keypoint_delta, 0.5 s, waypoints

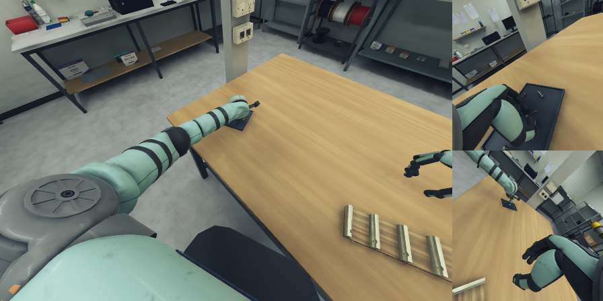R 382 329 129, 0 100 0, -17 0 99, 30, tips 13 18 104, 18 60 105, 4 61 105. L 39 577 598, 32 94 13, 50 -5 -87, 4, tips 15 -27 91, 15 -51 92, 5 -36 62. Base. Head 26 48. Camera 580, -5 82 57, 100 6 0

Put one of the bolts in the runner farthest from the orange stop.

R500500500501500496499500505t500500500i500500500m500500500 L500502500498501504502501496t500500500i500500500m500500500 B500500500
